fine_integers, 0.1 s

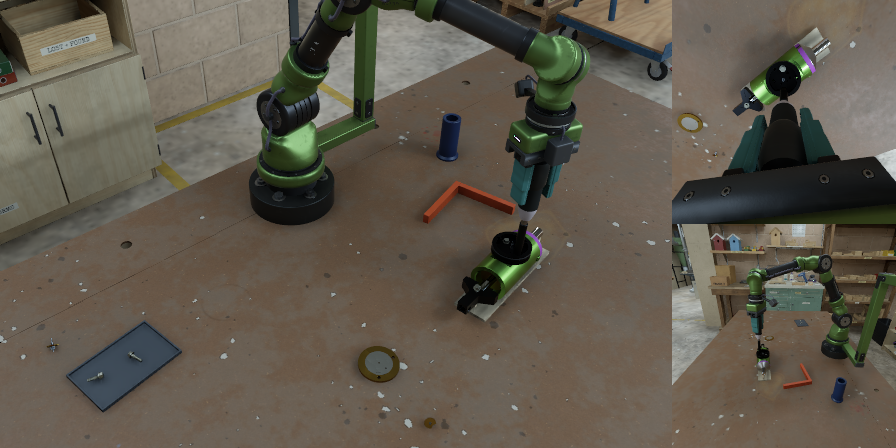R 440 140 214, 1 0 -100, 31 95 0, 38. Camera 884 -635 871, -58 49 -65, 65 76 0
44039,14035,21412,4902,30929,13,3788

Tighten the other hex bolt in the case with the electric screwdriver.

43985,14016,21203,4902,30991,-21,2799
